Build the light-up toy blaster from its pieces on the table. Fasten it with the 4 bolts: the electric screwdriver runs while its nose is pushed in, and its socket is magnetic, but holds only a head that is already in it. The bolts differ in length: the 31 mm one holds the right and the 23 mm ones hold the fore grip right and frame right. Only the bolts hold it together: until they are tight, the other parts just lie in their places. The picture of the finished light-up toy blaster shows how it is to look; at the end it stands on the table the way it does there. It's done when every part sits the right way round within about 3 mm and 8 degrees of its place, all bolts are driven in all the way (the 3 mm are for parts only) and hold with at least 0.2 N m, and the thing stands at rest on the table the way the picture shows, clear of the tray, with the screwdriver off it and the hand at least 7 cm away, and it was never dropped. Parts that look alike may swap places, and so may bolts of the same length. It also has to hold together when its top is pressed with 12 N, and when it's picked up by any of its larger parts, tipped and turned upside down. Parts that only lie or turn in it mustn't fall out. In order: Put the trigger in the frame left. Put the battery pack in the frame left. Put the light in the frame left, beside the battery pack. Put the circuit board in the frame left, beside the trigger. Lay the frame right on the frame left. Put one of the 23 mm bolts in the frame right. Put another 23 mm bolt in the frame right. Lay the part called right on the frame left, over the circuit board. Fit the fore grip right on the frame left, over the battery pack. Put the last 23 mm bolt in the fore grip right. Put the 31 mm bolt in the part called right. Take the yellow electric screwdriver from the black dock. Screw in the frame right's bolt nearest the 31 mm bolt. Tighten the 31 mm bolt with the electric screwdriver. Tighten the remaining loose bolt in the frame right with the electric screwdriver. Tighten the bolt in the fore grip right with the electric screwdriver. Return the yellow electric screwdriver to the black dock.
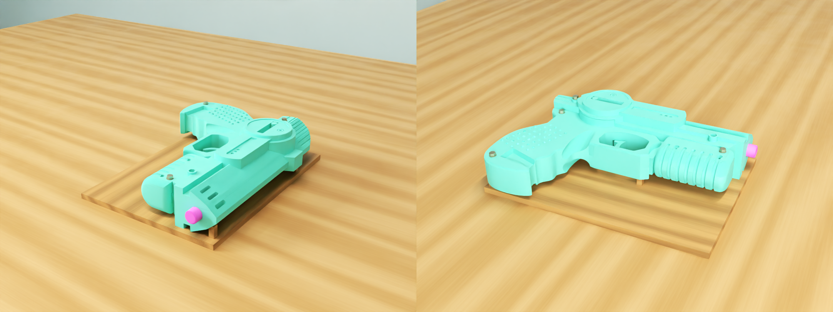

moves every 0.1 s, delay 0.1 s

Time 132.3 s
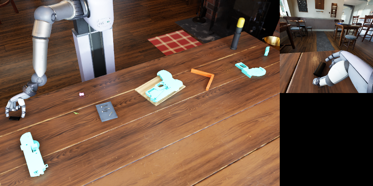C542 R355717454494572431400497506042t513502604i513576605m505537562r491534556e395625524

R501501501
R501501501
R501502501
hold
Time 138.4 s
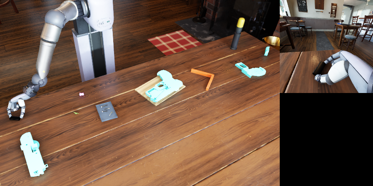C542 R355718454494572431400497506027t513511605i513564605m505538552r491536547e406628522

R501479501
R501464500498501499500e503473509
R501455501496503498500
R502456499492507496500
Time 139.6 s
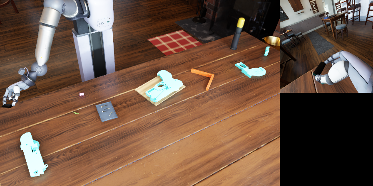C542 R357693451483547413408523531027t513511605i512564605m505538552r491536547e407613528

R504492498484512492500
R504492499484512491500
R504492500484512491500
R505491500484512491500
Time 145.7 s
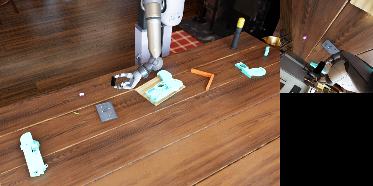C542 R474683476407484468489598484027t514511604i513564605m505538552r491536547e516615545

hold
hold
hold
hold
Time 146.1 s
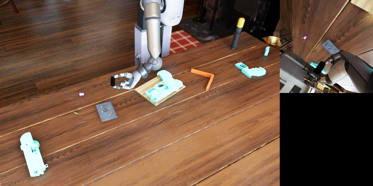C542 R474683476407484468489598484027t514511604i513564605m505538552r491536547e516615545

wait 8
R502499502498502499500
R504500503495504498500
R508501504491507497500
R510501506488509495500
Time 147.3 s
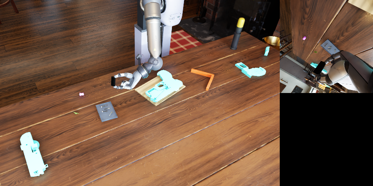C542 R474683477406484471490598481027t514511604i513564605m505538552r491536547e517615545

R512501507485511494500
R513502508484512493500
R514502508483513493500
R514502507483513493500
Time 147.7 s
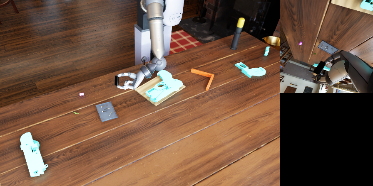C542 R478685479402488486493593464027t514511604i513564605m505538552r491536547e519615544

R514502507483513493500
R514502507483513493500
R514502508483513493500e503501500
R514502508483513494500
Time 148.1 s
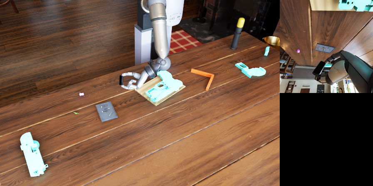C542 R483686482400496504494584447027t514511604i513564605m505538552r491536547e522616544

R514502508483514494500
R514502508483514494500
R514503508483514494500
R515504508483514494500
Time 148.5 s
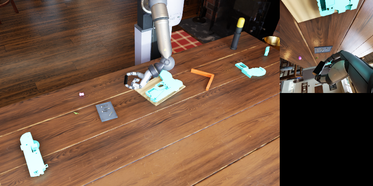C542 R488688485402506521490572431027t514511604i513564605m505538552r491536547e524616544

R515504507483514494500
R514504507484514494500
R514503507484514494500
R515503507483514495500e503501500
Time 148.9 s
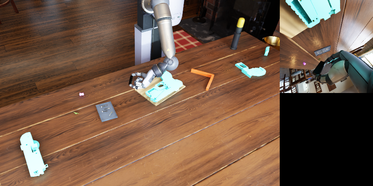C542 R494690488408519535482558420027t514511604i513564605m505538552r491536547e526617545

R516503507483514495500
R516503506483515495500
R516503506484515495500
R516503506484515496500
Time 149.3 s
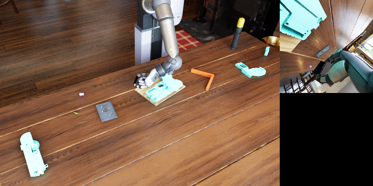C542 R499692490417533545470542414027t514511604i513564605m505538552r491536547e528617545

R517504507484515496500
R517504506484515496500
R517503506484515496500
R516502506484516497500
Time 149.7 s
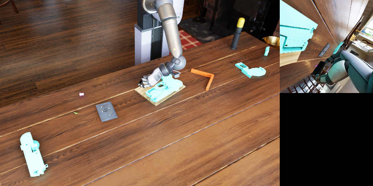C542 R506695492428547552456526414027t514511604i513564605m505538552r491536547e531618545

R517502506484516497500
R517502506484516497500
R516503506485515497500
R515503506486515498500
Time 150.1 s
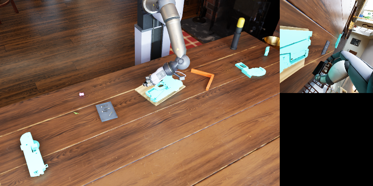C542 R512696494441560554440512421027t514511604i513564605m505538552r491536547e534618546

R513506505488513498500
R511511504490511499500
R508515503493507499500e502510496
R504516502
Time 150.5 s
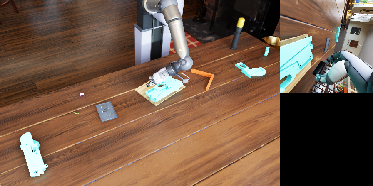C542 R517700495451569553428503430027t514511604i513564605m505538552r491536547e536620546

R501512501
hold
hold
hold
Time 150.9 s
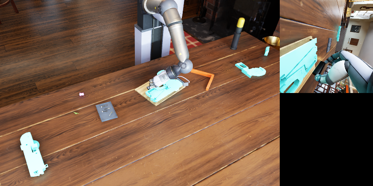C542 R517704495452570553427502431027t514511604i513564605m505538552r491536547e537623544

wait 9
Rt499511499
hold
hold
Rt501511499
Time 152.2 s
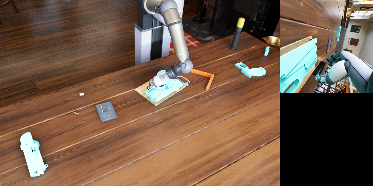C542 R517704495452570553427502431027t513511605i513564605m505538552r491536547e537623544

hold
hold
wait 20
R501501501
R501506502501501500500
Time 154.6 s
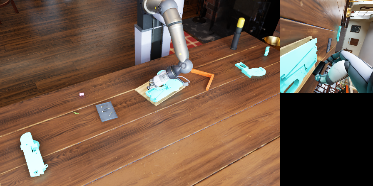C542 R517704495452570553427502431027t513511605i513564605m505538552r491536547e537623544

R501509502502502501500
R501509502
R501507502
R501503502501500500500
